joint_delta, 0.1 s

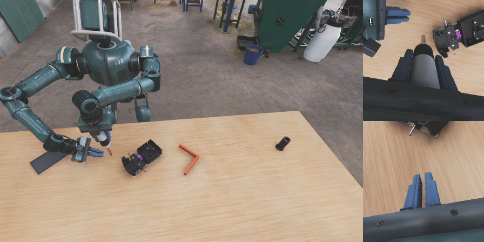R joints 90 36 -105 82 -46 54 -50, 509 -58 67, -10 68 -73, 96 -13 -25, 7. L joints 105 3 -85 53 -82 104 -129, 545 7 247, 0 0 -100, 1 100 0, 37. Torso joints 287. Base. Camera 1007 230 863, -64 15 -75, 16 99 6

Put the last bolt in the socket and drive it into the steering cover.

R554540447553452513597503 L501488500487498498498463
